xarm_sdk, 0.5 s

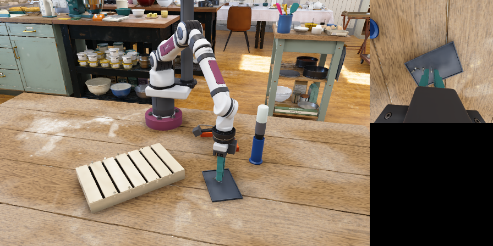R 374 304 793, 0 -1 -100, 99 -13 0, 12. Camera 1113 360 1376, -86 -20 -47, -23 97 0
arm.set_servo_cartesian([374.2, 304.4, 793.3, -179.8, 0.5, 82.8])
arm.set_gripper_position(129)

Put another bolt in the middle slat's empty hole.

arm.set_servo_cartesian([374.6, 305.0, 786.9, -179.8, 0.1, 82.8])
